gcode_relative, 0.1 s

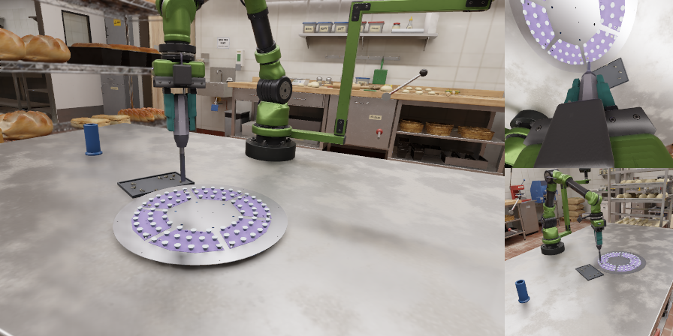R 427 -51 155, 3 5 -100, 72 -69 -1, 30. Camera 933 319 263, -88 -36 -30, -39 92 5

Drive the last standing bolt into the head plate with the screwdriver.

G91 G1 X4.9 Y-18.1 Z-0.5 A1.8 B-1.8 C6.8 S0.2
